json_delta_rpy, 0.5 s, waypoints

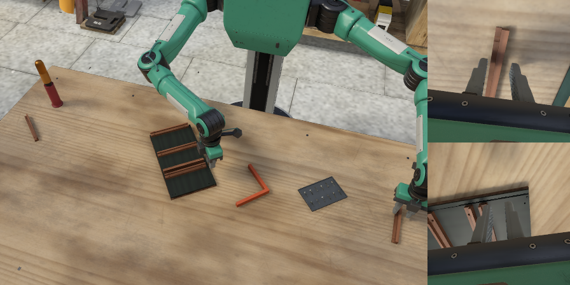R 678 -42 78, -1 0 -100, 80 60 0, 18. L 653 626 33, 0 -1 -100, 10 99 -1, 33. Base. Camera 1413 192 1122, -61 -19 -77, -30 96 0

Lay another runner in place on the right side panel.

{"right": {"position": {"x": -0.2, "y": -0.1, "z": 0.3}}, "left": {"position": {"x": -0.1, "y": 0.7, "z": -13.5}, "rotation": {"roll": 0.3, "pitch": 0.3, "yaw": 0.0}, "grip": 0.27}, "base": {"forward": 0.0, "left": 0.1, "turn_left": 0.0}}
